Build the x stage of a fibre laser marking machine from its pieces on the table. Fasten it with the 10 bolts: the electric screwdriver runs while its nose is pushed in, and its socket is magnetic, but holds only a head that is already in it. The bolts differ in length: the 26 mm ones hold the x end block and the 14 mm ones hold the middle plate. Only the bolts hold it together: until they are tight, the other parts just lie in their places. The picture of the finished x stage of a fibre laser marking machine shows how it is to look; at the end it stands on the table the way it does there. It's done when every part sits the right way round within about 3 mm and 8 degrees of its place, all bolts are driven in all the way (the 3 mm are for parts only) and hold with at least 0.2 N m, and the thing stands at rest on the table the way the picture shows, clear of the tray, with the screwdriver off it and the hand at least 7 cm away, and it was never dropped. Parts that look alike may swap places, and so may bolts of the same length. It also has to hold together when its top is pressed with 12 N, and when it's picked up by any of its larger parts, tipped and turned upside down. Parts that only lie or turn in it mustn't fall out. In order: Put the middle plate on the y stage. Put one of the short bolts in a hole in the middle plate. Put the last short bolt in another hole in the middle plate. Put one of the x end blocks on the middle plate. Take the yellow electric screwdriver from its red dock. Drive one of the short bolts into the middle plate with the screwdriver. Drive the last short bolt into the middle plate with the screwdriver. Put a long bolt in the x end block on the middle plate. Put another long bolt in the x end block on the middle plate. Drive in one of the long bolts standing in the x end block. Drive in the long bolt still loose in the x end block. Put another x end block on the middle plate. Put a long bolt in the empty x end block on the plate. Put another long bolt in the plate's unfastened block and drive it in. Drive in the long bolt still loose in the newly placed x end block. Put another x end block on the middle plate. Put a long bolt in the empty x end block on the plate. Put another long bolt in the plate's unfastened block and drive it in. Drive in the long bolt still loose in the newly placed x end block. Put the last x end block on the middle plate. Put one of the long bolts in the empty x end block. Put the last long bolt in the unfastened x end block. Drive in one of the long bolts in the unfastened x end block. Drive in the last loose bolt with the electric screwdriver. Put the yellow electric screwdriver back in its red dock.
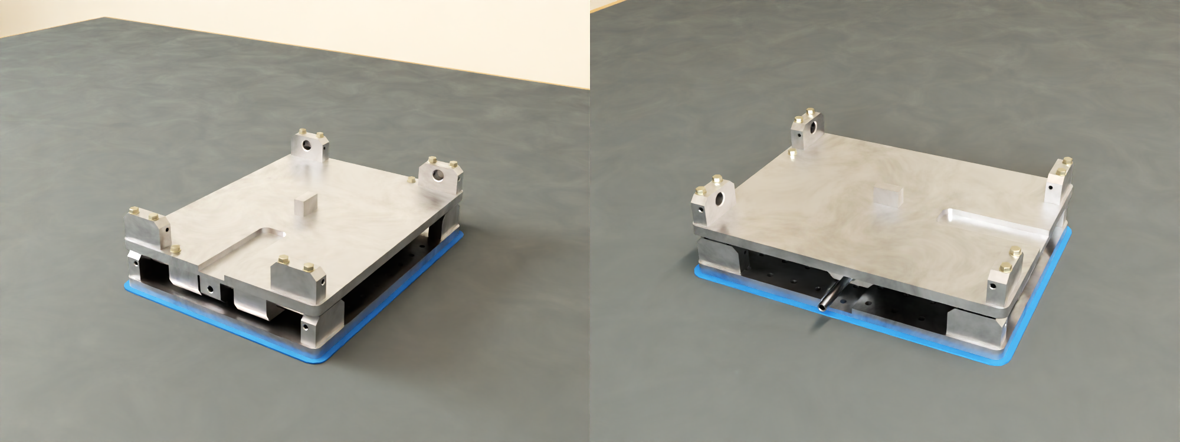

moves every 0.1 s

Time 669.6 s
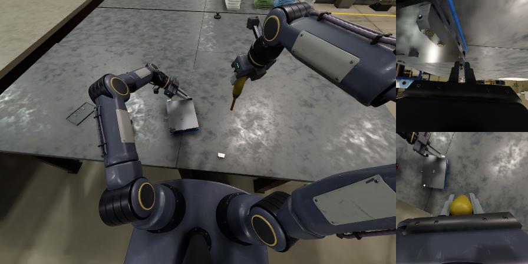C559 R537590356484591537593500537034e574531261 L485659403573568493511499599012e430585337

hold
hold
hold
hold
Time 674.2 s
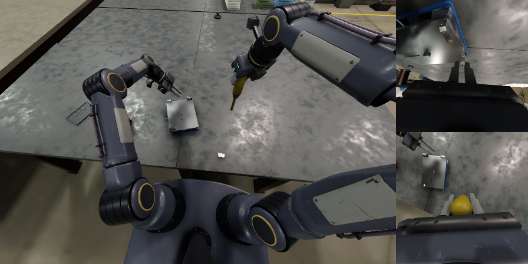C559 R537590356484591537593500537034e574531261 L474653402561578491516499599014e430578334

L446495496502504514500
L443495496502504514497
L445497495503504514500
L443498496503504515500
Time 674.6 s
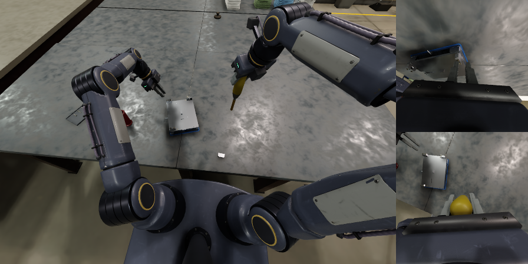C559 R537590356484591537593500537034e574531261 L450651401544589492521499598016e427574331

L444500495503504515507
L445499496503504514500
L444500495503504514500e489498494
L446501495504504514500
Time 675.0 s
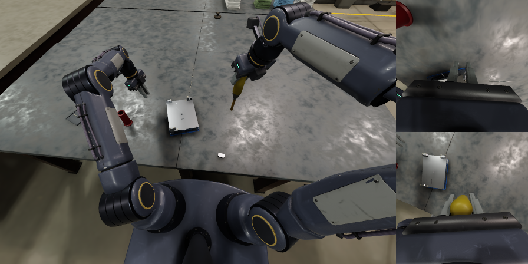C559 R537590356484591537593500537034e574531261 L427652400525597493528499596013e423572329

L444502495504504514500
L445501495504504514500
L445501495504504514500
L447500495505504514500
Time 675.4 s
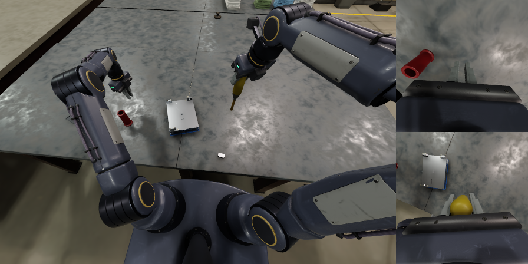C559 R537590356484591537593500537034e574531261 L403653398504600499533500594013e420571326

L448501495505504514500
L447502495505503514500
L446503495505503513500
L445504495505504513500
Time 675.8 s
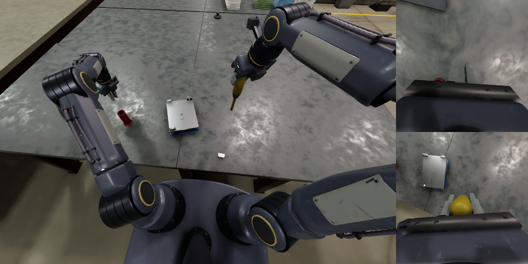C559 R537590356484591537593500537034e574531261 L380654397485599506538500592013e416570324

L444504495506504514500
L446504495506504513500
L445503495506504513500
L447504496507504513500
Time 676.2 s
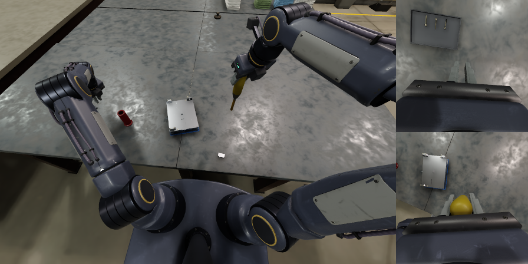C559 R537590356484591537593500537034e574531261 L357656395468593515544500590013e411572322

L446507496507504514500
L447510496507504513500
L455513497507504513500
L466516496507504513500
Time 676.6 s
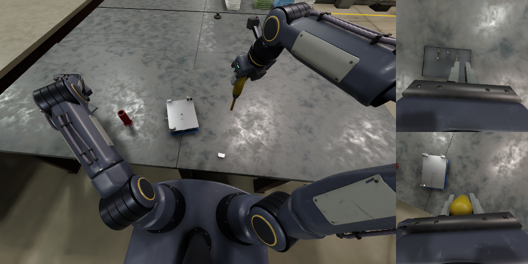C559 R537590357485591537593500537034e575531261 L335661394452584527549500587013e405578321

L479516497507504513500
L492512498508503512500
L501508500506503509500
L502504500503502505500
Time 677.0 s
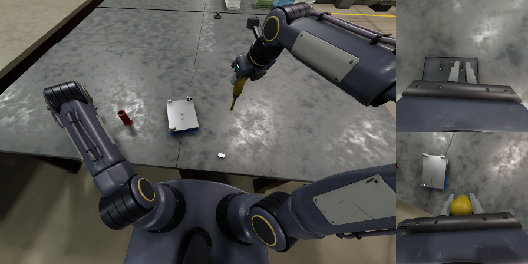C559 R537590357485591537593500537034e574531261 L329667393441572537554500584013e408580324

L501501499
hold
L501499499
hold
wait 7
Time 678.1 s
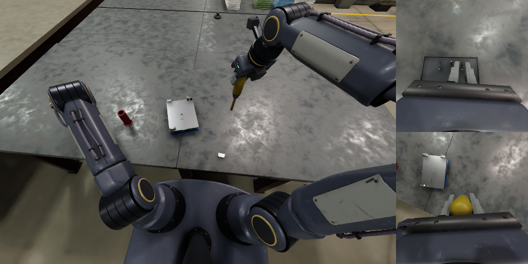C559 R537590357485591537593500537034e574531261 L329668394440571538554500584013e409581325

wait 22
L501499499
L501502499
L501505499
L501505499
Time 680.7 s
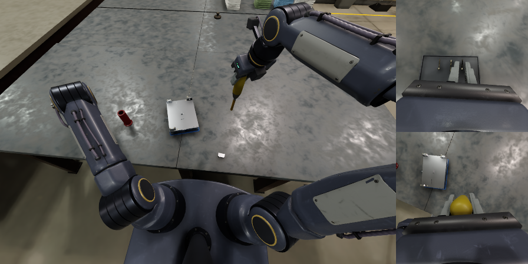C559 R537590357485591537593500537034e574531261 L329670393440571538554501584013e409582326

L501502499
L501501499
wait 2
L501499499500500500487
hold
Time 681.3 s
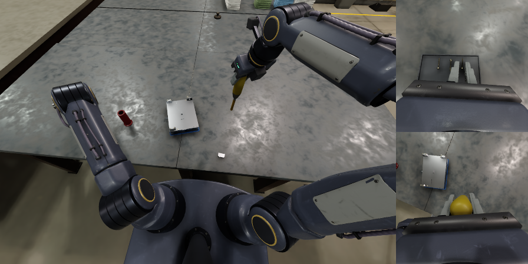C559 R537590357485591537593500537034e574531261 L329670394440571538554500584013e409582326

hold
hold
hold
hold
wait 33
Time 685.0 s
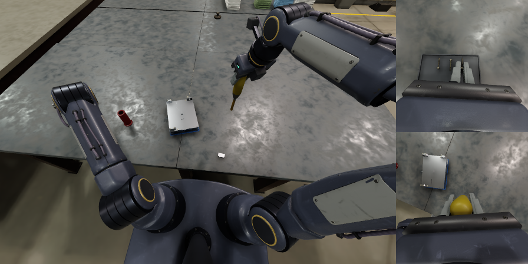C559 R537590357485591537593500537034e574531261 L329670394440571538554500584006e409582326

L501491499500503499500
L503482500500507497500
L511475500500512496500
L522476501499516495500
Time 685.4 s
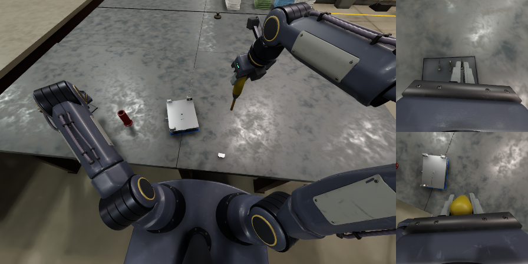C559 R537590356484591537593500537034e575531261 L331665394447573543562499579006e404576319

L529478502499517496500
L533481502498518496500
L535485502497518496500
L536487502497518497500
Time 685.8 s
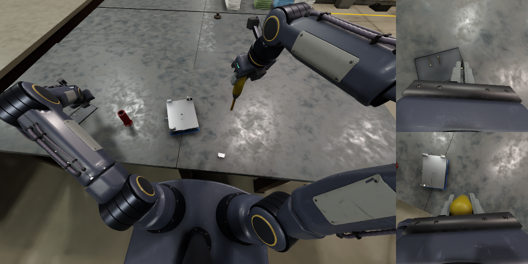C559 R537590357484591537593500537034e574531261 L344657395463577552579497561006e398568307

L537489501496518498500
L538491501496518499500
L538491501495518499500e494496486
L538492501495517500500
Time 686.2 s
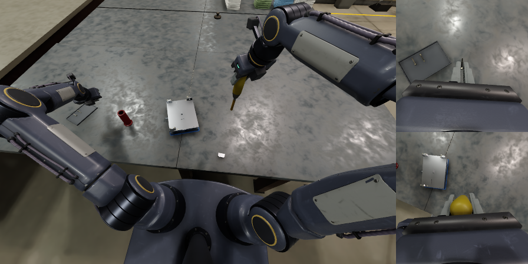C559 R537590357485591537593500537034e574531261 L360653395479581555593498538006e395564300

L538492502494517501500
L538493502494517501500
L538494502493517502500
L537495502493516503500
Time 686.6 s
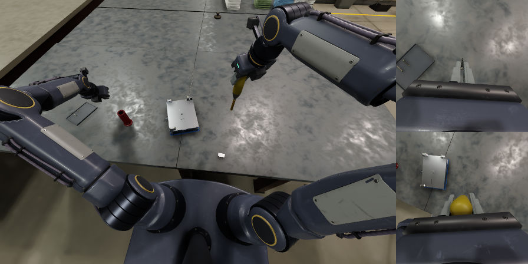C559 R537590357485591537593500537034e574531261 L375651396491585551599503514006e396562299

L538495502492516504500
L538495502492516504500
L539496501492516505500
L538496500492516506500
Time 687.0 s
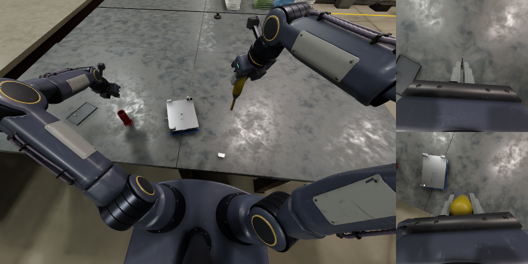C559 R537590357485591537593500537034e574531261 L389649397496590544599508492006e400560302

L538496501491516506500e510500512
L537497502491515506500
L536497502491515507500
L538496502491516508500
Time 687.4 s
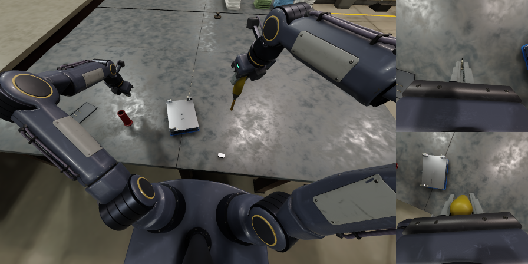C559 R537590357485591537593500537034e574531261 L407648398496595531593515465006e405560308

L539496502491515508500
L539497502490514508500
L539498501490515509500
L538499501491515509500
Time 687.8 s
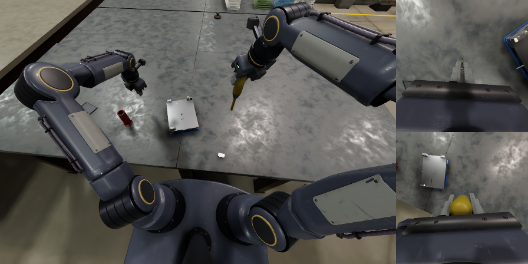C559 R537590357485591537593500537034e574531261 L423647399490598519580519443006e414561316

L538498502491515510500
L538498502491515510500
L538500502491514510500
L539500501491515510500e529513521
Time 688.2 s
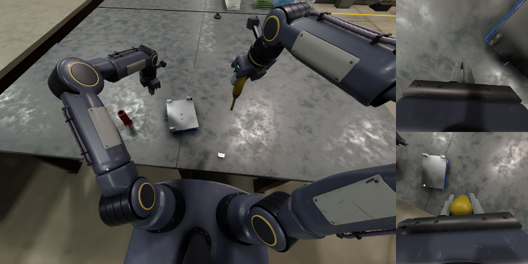C559 R537590356485591537593500537034e574531261 L439647400479597510563521425006e426564324

L538500501492515510500
L538500501492515510500
L538500501492515511500
L538499502493516511500
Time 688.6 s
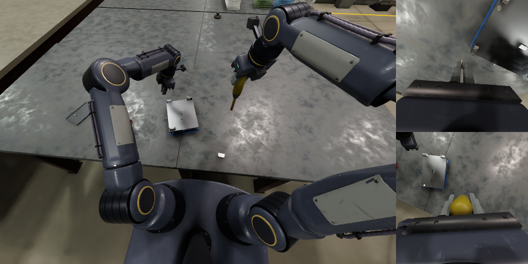C559 R537590356484591537593500537034e574531261 L455647401466594504541519411006e440569332

L537499502493516510500
L536500502493515510500
L537502502494515510500
L537503502495516510500
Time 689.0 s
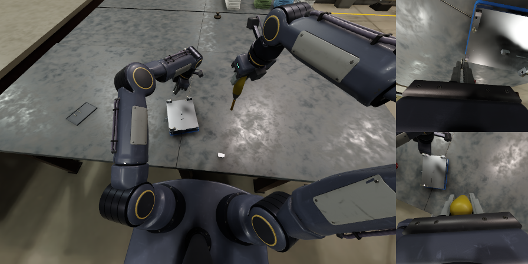C559 R537590356484591537593500537034e574531261 L470647402453588504517513402006e456575336

L537503502495517510500
L535503502495516509500
L533503501496517509500
L530504501496517508500
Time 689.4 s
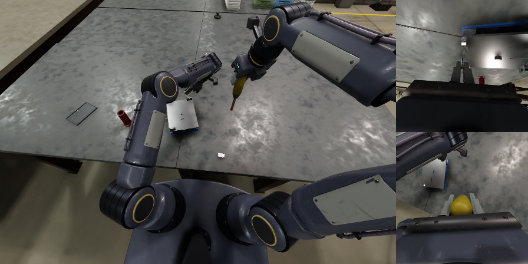C559 R537590356484591537593500537034e574531261 L485649403443581511491507401006e472582336

L519506500497517508500
L509507499498516507500e505503499
L502506499499511505500
hold
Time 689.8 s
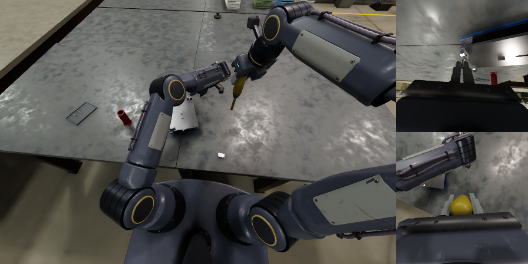C559 R537590356484591537593501537034e574531261 L491651403438576521470501405006e476583336

L500501500500501500500
hold
hold
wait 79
L499499498
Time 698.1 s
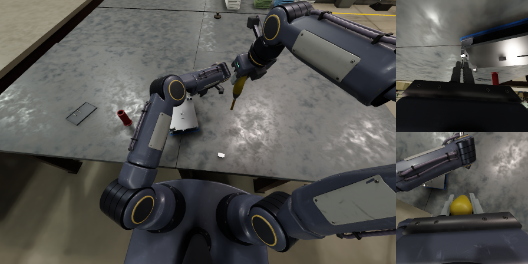C559 R537590356484591537593501537034e574531261 L491652403438576521469501405006e476584336

L499500498
L498501498
hold
L499500499
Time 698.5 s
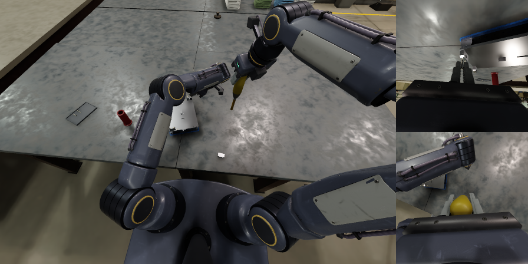C559 R537590356484591537593501537034e574531261 L491652403438576521469501405006e476583336

hold
L500500500
hold
L499500499
L499500499
hold
